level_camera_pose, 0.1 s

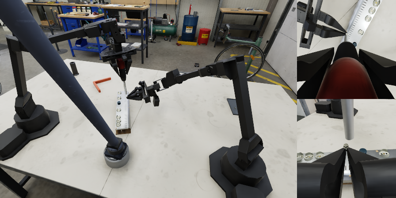R -97 465 624, -92 37 -13, -14 0 99, 2. L -117 323 623, 6 100 1, -87 6 -48, 35. Camera 571, 0 60 80, 100 -1 0
R476616406408537487486500599002 L471581406506600501413506452035

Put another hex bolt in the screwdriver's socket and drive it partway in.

R476616406408536487486500599000 L471580406506600501413506452024
